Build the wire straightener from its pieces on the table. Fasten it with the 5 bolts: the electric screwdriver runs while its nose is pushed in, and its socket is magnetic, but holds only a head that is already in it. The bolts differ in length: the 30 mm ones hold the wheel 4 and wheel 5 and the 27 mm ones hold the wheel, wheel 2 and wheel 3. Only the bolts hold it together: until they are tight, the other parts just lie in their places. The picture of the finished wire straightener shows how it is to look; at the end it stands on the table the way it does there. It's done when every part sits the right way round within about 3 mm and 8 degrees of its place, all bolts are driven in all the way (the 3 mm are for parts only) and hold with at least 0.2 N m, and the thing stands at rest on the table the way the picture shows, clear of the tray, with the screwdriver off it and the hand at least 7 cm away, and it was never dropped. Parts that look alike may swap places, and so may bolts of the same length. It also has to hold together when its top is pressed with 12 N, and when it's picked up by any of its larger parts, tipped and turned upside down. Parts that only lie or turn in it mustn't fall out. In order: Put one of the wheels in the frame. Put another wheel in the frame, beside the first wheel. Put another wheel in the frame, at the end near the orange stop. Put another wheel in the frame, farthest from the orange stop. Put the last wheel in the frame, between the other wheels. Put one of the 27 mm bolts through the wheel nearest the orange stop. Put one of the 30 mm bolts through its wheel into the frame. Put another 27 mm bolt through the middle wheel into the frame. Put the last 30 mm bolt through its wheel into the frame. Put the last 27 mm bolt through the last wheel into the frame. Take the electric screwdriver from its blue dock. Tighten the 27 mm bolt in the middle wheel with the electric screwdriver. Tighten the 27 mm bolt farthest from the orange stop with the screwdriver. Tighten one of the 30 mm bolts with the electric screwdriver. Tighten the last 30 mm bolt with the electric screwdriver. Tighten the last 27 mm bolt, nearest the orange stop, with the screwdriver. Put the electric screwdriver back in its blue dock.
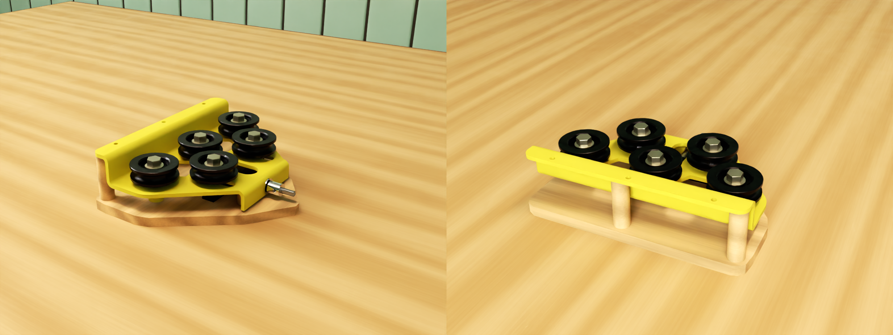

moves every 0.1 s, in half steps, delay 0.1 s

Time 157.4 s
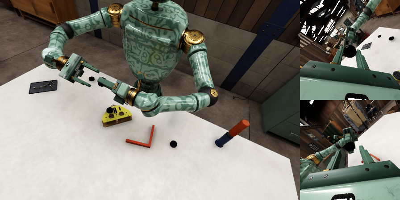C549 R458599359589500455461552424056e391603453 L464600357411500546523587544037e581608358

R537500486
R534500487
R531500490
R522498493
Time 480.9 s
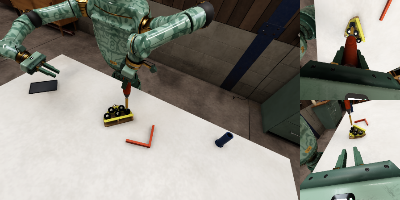C549 R398629393590542487484504401021e340600471 L488618372478597505472499404036e558543407

hold
hold
hold
L502498501
L501500503
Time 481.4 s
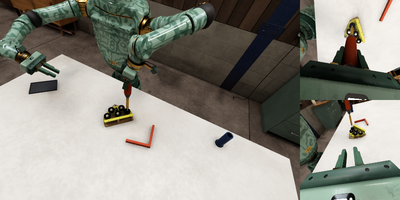C549 R398629393590542487484504401021e340600471 L488618372478597505472499404036e558543407

L499504502
L499506502
L501506503
L501506503
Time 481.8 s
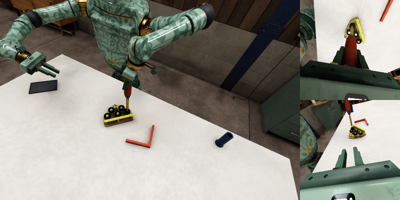C549 R398629393590542487484504401021e340600471 L488619372478597506472499404036e558544406

L501506503
L499506502
L499506502
L499504502
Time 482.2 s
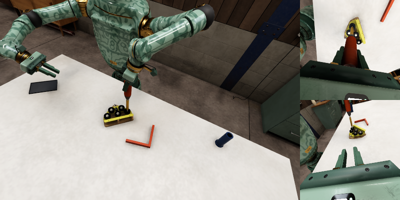C549 R398629393590542487484504401021e340600471 L488621372478597505472499404036e558545405

hold
hold
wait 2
L504496501
L508496501
